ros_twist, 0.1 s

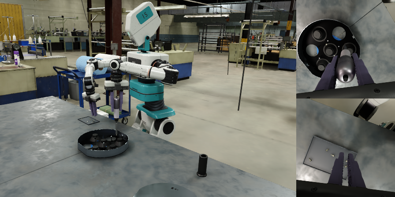R 419 -95 819, -17 -9 -98, -49 87 1, 11. L 415 309 975, 1 0 -100, -98 20 -1, 36. Base. Camera 931 1531 1409, -49 -83 -27, -86 50 3

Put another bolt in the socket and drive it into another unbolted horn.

right_twist: {linear: {x: -0.010, y: -0.038, z: -0.056}, angular: {x: -0.14, y: 0.37, z: -0.66}}
right_gripper: {position: 0.011}
left_twist: {linear: {x: 0.002, y: -0.002, z: -0.039}, angular: {x: 0.00, y: 0.00, z: 0.00}}
left_gripper: {position: 0.000}
cmd_vel: {linear: {x: 0.000, y: 0.000}, angular: {z: 0.00}}
